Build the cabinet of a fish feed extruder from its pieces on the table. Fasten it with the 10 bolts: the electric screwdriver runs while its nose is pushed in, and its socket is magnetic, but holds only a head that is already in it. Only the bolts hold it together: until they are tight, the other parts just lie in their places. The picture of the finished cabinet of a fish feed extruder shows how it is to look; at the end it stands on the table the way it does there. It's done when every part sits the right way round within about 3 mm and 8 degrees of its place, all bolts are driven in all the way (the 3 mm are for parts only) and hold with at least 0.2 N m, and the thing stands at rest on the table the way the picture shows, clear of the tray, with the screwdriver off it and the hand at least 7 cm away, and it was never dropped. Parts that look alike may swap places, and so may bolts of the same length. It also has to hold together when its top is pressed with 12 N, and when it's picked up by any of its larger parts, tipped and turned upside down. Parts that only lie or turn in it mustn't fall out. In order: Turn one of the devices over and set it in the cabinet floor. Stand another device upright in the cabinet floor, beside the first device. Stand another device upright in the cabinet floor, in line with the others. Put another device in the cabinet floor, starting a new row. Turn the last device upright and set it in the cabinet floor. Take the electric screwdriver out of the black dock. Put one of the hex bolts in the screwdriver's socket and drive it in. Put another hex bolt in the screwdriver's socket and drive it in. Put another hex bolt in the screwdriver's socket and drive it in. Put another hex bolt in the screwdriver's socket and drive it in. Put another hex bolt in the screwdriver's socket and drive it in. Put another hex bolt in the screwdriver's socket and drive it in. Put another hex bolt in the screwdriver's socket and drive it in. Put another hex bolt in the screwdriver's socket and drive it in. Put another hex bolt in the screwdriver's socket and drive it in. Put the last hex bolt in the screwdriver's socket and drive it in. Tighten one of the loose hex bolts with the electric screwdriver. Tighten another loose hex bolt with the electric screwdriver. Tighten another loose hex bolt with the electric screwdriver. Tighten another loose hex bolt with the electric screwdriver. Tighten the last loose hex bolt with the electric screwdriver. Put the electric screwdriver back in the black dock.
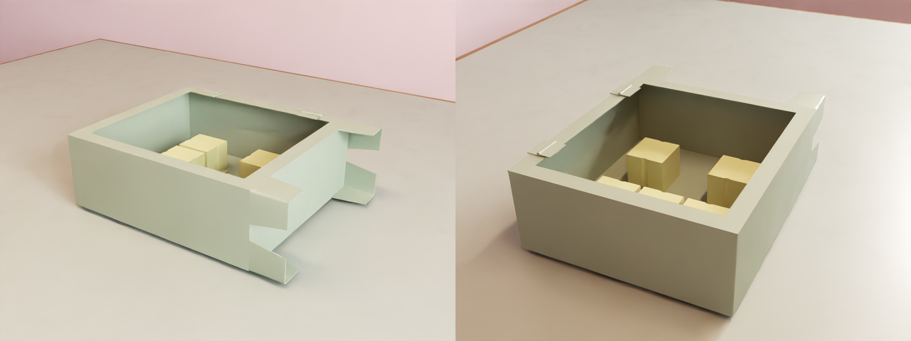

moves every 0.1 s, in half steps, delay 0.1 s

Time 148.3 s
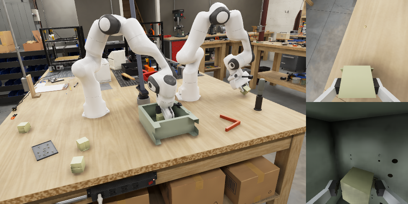C522 R512637528487591540529542414065e451504552 L678634619541585466417519447048e610495599

L502500499526544499500
L503500497524544498500
R500496500 L502500499521544497500
R502488499 L500502500520546499500
R502474499 L500500500520546499500
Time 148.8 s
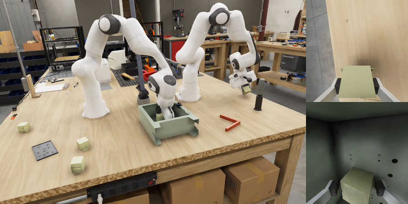C522 R512637528487591540529542414065e451504552 L678634619529592473404527489048e610496596

R500458503 L502500499518546500500
R498440504 L502500499518546500500
R497424503 L502500499517546501500
R496410493 L500500500516546500500e498506486
R494402484 L501500502513546500500
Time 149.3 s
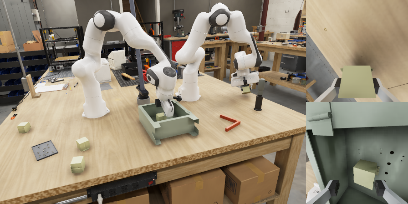C522 R512625528487591540529542414065e443497554 L679635618518596479410525536048e610497593

R486412465497500500500 L500500500510548499500
R475428443493500498503 L501498502509548498500
R464446423492500499500 L500500500509548498500
R460458416490500498500 L500500500509548498500
R456466414490500498496 L500500500507548496500
